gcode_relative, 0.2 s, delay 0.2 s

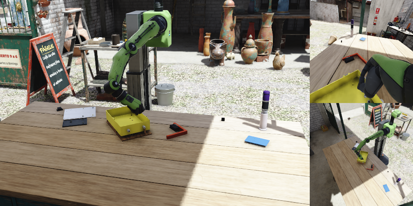R 91 -661 885, 4 41 -91, 98 -19 -4, 0, tips 18 41 105, 19 54 107, 7 44 65, -10 41 59. Base. Camera 639 -2219 1590, -26 90 -37, 96 26 -3

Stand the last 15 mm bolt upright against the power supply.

G91 G1 X-14.1 Y-0.9 Z0.3 A0.1 B0.2 C-1.2 S0.1
M100 (base) -1.2 0.0 -1.5
